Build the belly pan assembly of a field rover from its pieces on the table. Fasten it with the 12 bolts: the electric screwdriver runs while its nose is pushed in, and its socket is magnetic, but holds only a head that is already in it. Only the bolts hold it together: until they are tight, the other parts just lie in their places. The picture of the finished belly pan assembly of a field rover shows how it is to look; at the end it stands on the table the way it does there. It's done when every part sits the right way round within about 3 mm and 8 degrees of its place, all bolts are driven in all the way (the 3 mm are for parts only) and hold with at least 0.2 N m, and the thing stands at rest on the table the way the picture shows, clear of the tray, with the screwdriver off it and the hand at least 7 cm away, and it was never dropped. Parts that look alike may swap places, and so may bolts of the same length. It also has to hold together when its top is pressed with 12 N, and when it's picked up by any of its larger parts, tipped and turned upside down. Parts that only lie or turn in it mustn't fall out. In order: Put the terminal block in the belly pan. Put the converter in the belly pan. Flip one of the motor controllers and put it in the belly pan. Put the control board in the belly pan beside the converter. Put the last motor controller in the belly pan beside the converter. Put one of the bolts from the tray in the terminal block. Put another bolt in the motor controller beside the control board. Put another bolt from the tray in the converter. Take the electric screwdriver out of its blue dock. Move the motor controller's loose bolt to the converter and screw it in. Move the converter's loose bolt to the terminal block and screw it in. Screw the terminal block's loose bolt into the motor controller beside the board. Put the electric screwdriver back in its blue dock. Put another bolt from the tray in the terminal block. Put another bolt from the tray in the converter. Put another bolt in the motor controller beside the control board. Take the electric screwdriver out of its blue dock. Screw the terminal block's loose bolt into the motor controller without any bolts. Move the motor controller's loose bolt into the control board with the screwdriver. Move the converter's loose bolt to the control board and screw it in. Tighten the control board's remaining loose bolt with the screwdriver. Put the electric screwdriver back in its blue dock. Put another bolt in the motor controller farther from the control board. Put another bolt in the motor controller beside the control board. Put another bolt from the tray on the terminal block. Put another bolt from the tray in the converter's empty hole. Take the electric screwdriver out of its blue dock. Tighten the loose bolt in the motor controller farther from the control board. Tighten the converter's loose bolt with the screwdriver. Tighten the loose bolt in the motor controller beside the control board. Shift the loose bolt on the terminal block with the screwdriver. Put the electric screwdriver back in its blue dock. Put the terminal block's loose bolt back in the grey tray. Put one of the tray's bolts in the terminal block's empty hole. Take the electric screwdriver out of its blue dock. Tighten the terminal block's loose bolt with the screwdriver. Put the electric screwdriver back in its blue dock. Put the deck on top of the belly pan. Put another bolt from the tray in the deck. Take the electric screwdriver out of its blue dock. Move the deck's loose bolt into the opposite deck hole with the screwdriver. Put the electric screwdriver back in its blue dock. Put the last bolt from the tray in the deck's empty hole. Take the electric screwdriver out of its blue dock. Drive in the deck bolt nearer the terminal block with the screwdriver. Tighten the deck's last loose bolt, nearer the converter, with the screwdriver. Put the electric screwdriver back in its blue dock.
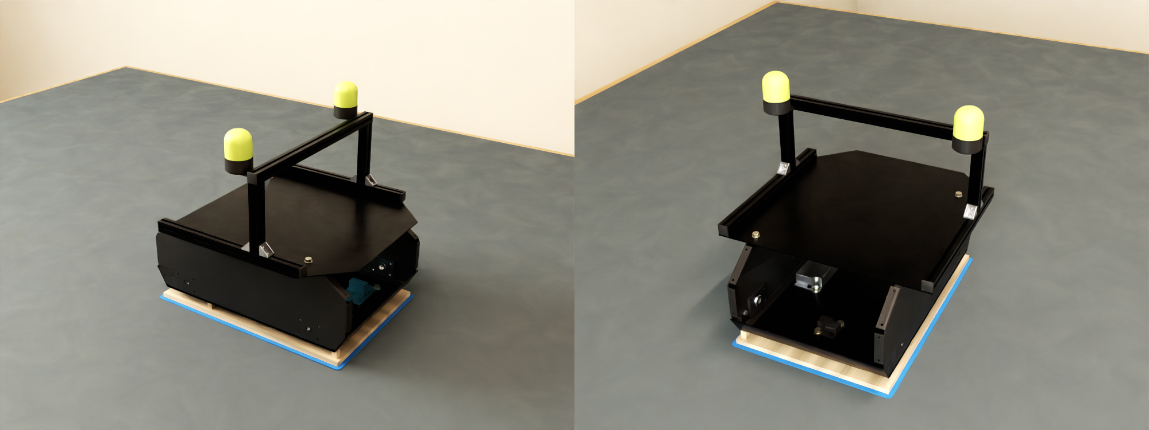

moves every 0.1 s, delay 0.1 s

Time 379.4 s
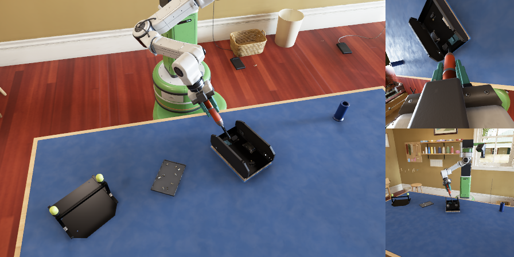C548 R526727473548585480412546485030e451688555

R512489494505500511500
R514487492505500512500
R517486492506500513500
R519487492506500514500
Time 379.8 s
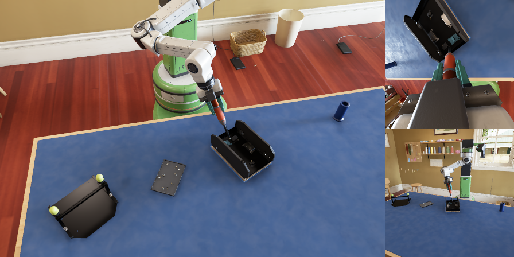C548 R530723471535593486407533487030e453681542

R521487489506500515500
R522487487507500515500
R521489488506500514500
R517494491505500511500
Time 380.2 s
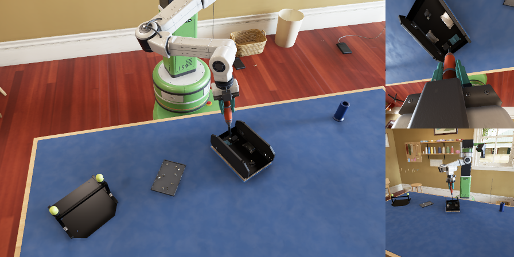C548 R539718466513599495401513490030e462669520

R511497494503500507500
R506498497501500505500
hold
hold
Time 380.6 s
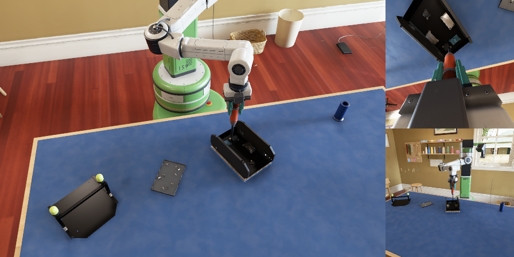C548 R545717463501600500401501490030e472664509

R500499500
R500499500501500500500
hold
R500498500
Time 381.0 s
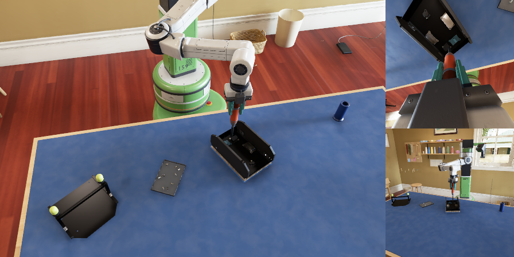C548 R545717463500600501401500490030e472664509

hold
hold
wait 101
R497497499501500498500
R492495496503500496500e494497504
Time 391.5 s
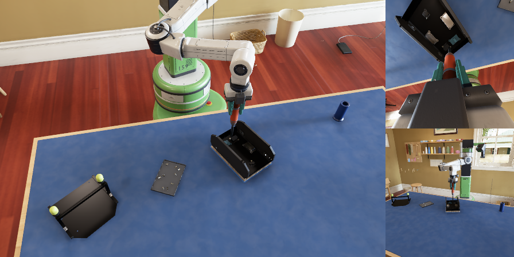C548 R545716463500600501401500490030e472664509

R491494496504500495500
hold
hold
R500499500
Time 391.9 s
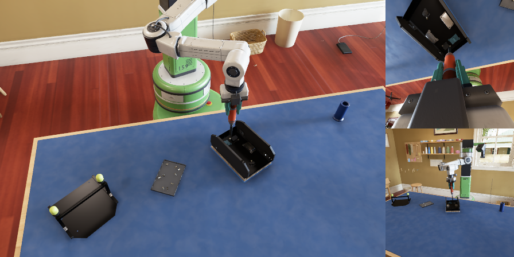C548 R542715462505600505401506490030e470663511

hold
hold
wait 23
R500501500
R500505501
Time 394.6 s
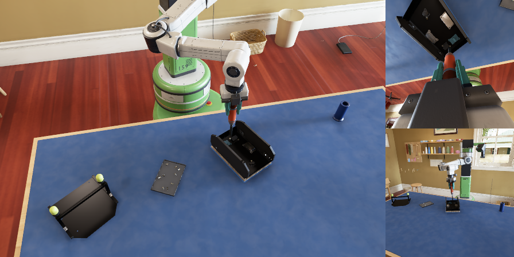C548 R542715462505600505401506490030e470663510

R500509502500500501500
R500509502
R500508502
R500506501
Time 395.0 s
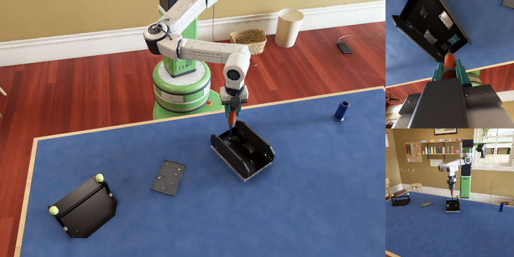C548 R542719463504600505401505490030e470665511

R500504500
R500502500
R500501501
R500501501
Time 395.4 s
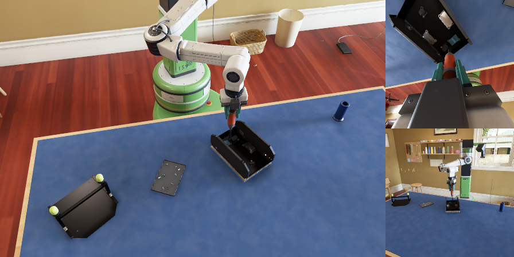C548 R542721463504600505401505490030e471667511

hold
R501499499
R501499499
R500500499
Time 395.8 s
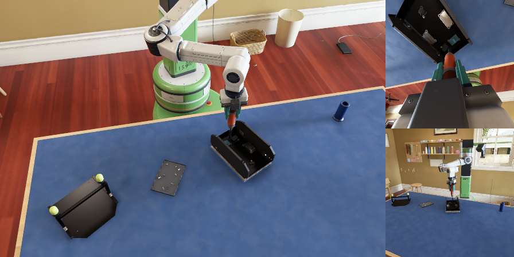C548 R542722463504600506401504490030e471667511

hold
hold
hold
hold
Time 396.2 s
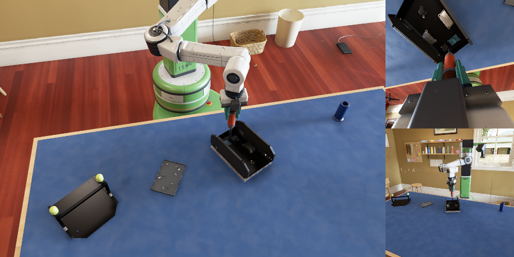C548 R542722463504600506401505490030e471667511

R499500499
hold
hold
R500500500
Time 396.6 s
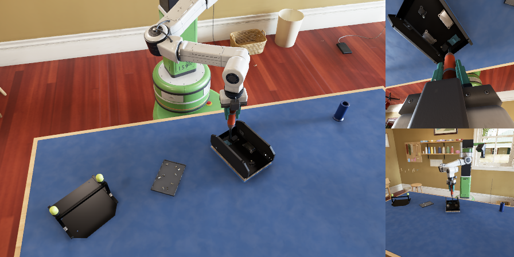C548 R542722462505600506401505490030e471667511

hold
hold
hold
hold
hold
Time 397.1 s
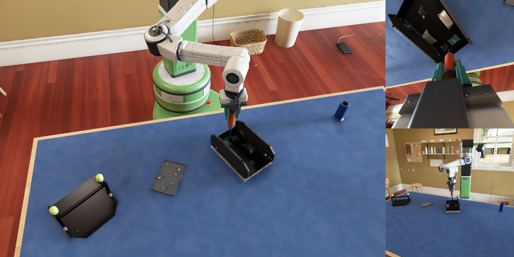C548 R542722463504600506401505490030e471667511

R496500497501500497500
R491501495503500493500
R488501493504500491500e493503508
R489502492505500492500
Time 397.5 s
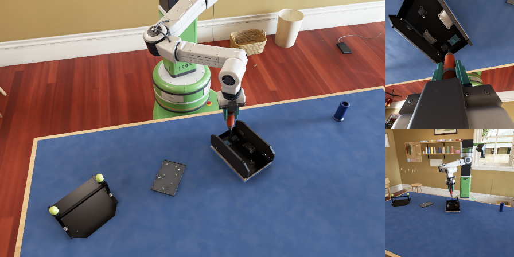C548 R539722461512599510401513490030e469668514

R490502492505500493500
R490502492505500492500
R490503493505500492500
R491503493505500492500
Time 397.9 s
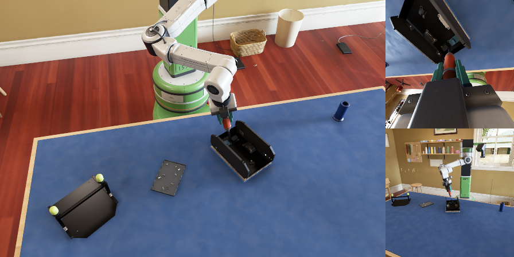C548 R536723458522596517403523491030e468670515

R491505493506500492500
R490505493506500492500
R491505493506500492500
R491505494505500493500
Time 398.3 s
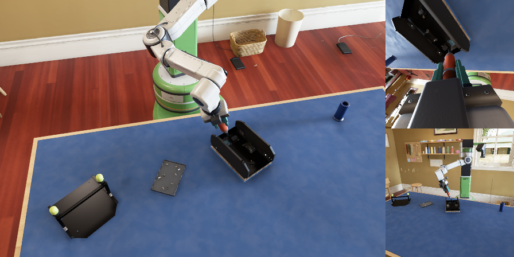C548 R531726455535590527407537494030e470673515

R492504494504501494500
R493503496503501495500
R495503496502500497500
R496503496502500497500
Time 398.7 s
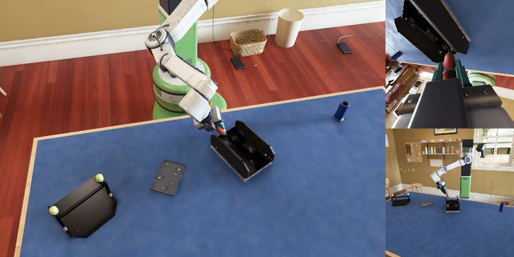C548 R528728453542585532411546498030e471674514

hold
hold
R499499500499500500500
hold
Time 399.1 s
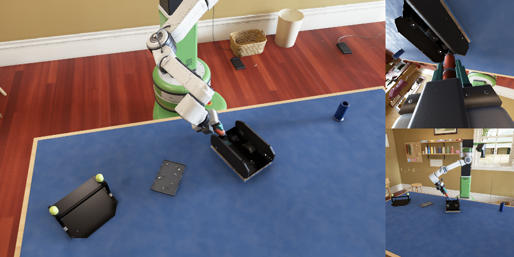C548 R527728452545582535412548499030e473675513

hold
hold
hold
hold
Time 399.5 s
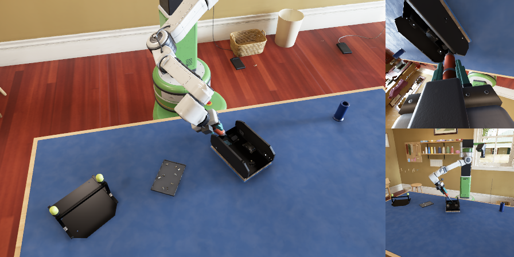C548 R527729452545582535413549498030e473675513

hold
hold
hold
hold
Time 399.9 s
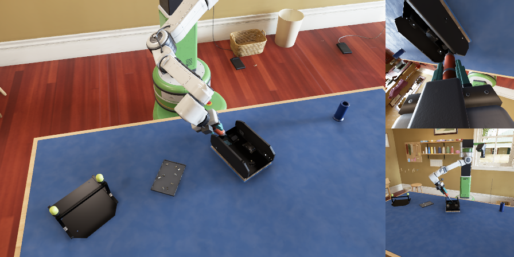C548 R527729452545582535413549498030e473675513

hold
hold
hold
hold
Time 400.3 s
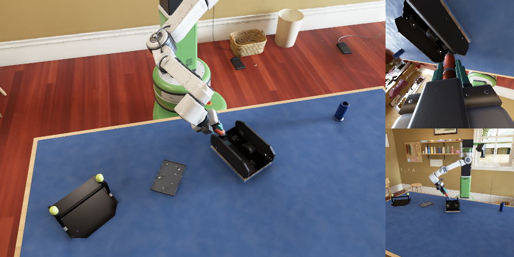C548 R527729452545582535413549499030e473675513

hold
hold
hold
hold
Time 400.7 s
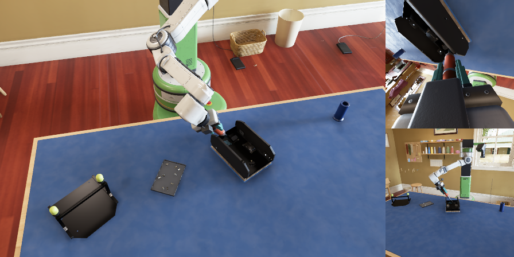C548 R527729452545582535413549499030e473675513

hold
hold
hold
hold
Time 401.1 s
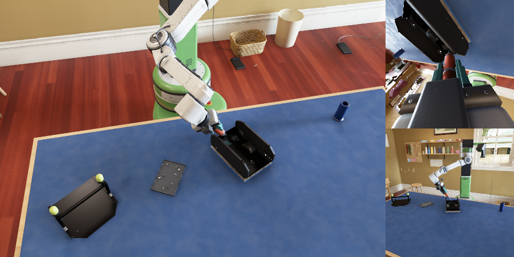C548 R527729452545582535413549499030e473675513

hold
hold
hold
hold
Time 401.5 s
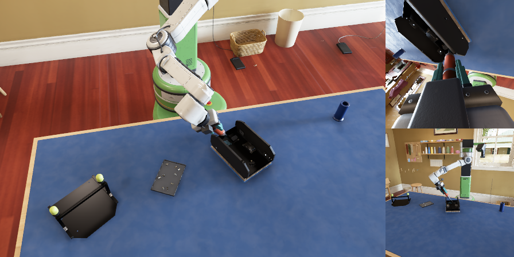C548 R527729452545582535413549499030e473675513

R499500499498497499500
R499501498497493496500
R498502498496491495500e502499498
R498501499495490495500
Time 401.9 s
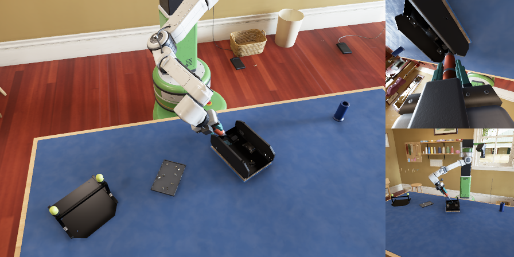C548 R527729452546581536415552494030e473675513

R499500500494491496500
R501499500493491497500
R502498501493491498500
R502498501493491499500
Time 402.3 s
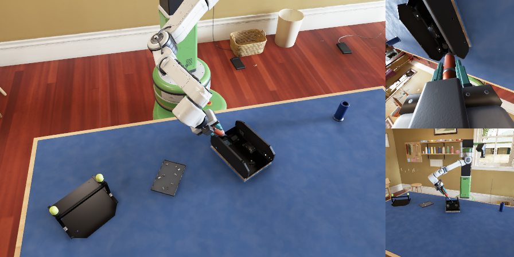C548 R527729452547581536421556475030e474676513

R501499501495494499500
hold
hold
R500500500499500501500
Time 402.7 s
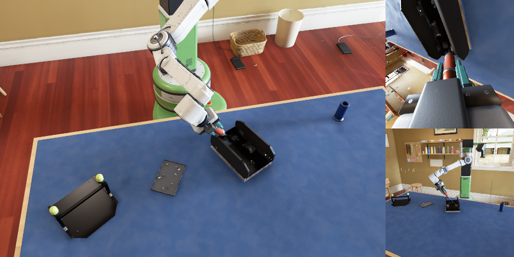C548 R527729452545582535424556467030e473676513

hold
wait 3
R502497501499503503500
R503494502500507507500
R505491503500509509500
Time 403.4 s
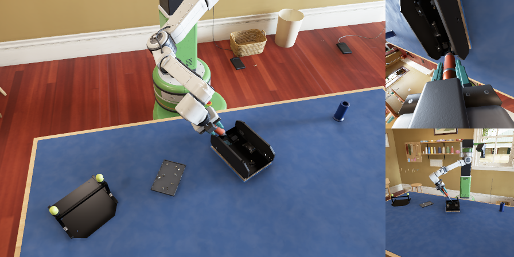C548 R528728452544583534422554469030e473676513

R507490504499510511500e492491502
R510489507497510512500
R512488509496511513500
R513487510495511514500
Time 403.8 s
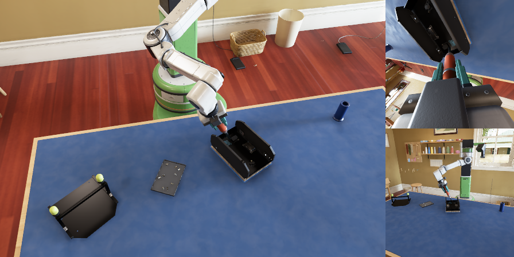C548 R531724455533591526410539480030e470673514

R514487511494511514500
R517486513493508514500e499485495
R520485514491504513500
R519487512491500512500
